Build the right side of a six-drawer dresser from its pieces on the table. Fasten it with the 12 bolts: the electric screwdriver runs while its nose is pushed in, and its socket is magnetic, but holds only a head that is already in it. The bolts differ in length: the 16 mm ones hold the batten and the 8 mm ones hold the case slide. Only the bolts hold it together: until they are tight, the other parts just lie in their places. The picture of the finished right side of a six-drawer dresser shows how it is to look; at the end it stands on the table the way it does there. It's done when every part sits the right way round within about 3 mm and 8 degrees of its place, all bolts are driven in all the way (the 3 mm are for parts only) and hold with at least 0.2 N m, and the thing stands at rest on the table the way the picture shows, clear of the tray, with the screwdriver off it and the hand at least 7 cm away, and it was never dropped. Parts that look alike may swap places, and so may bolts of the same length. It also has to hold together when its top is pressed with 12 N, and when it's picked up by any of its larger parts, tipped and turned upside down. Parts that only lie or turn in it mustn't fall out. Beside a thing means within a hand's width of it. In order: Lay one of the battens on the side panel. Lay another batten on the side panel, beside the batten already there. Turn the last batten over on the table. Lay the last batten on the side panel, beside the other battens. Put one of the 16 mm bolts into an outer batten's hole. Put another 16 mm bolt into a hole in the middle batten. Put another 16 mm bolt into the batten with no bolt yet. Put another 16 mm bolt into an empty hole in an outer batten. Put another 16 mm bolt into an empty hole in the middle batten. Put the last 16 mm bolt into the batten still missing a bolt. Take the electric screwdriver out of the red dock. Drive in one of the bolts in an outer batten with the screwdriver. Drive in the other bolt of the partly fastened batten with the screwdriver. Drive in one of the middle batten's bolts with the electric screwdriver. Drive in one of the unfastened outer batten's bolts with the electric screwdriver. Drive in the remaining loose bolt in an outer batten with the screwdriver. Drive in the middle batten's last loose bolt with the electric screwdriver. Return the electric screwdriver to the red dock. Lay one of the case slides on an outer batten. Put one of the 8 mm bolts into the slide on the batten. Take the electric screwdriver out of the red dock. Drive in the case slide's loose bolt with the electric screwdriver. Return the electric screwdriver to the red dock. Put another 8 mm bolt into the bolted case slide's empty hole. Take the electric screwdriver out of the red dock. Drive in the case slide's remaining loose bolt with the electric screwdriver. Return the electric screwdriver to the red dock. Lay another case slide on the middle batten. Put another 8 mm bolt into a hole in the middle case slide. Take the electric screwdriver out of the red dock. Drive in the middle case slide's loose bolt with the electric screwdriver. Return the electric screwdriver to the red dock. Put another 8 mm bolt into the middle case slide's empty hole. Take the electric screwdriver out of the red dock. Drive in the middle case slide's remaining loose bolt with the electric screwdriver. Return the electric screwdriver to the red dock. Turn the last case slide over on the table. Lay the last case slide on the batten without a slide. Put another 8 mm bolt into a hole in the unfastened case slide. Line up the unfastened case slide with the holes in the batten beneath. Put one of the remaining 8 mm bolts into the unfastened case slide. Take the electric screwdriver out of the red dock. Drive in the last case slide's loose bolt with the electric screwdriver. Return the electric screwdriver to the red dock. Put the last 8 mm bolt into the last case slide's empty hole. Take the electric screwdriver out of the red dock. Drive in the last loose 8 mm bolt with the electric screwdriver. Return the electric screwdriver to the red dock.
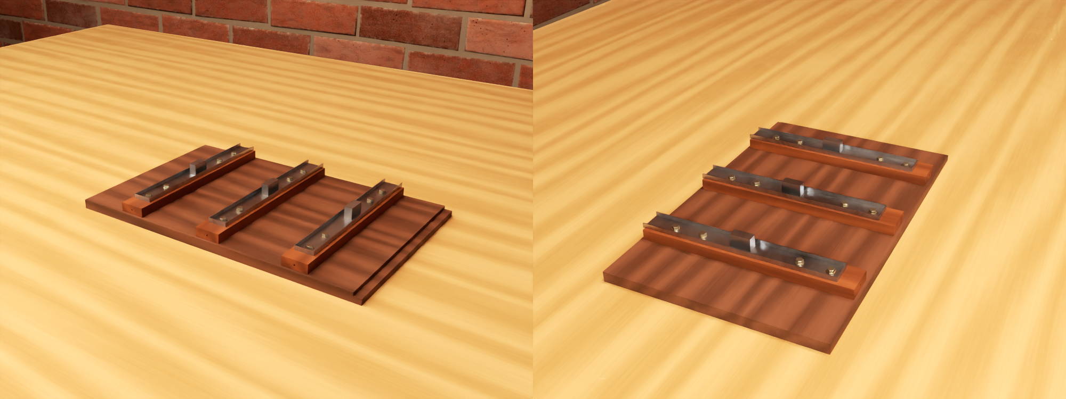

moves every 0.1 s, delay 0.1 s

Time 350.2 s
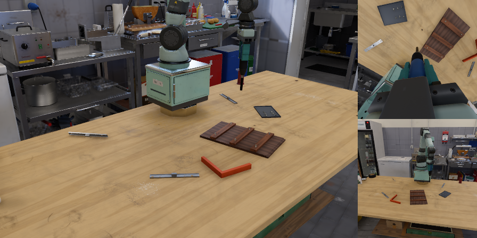C523 R573589611499600500503500400036e519478642

R484534468500514500500
R488537475499511500500
R490538483499507500500
R493534490500504500500
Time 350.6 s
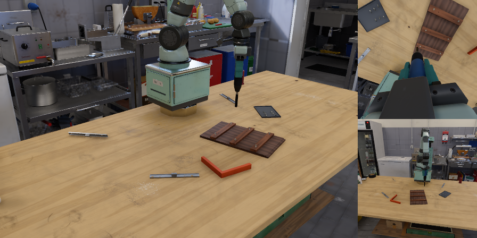C523 R567605600499600500487500401036e530482634

R496527495
R498521497500501500500
R499517498
R500512498
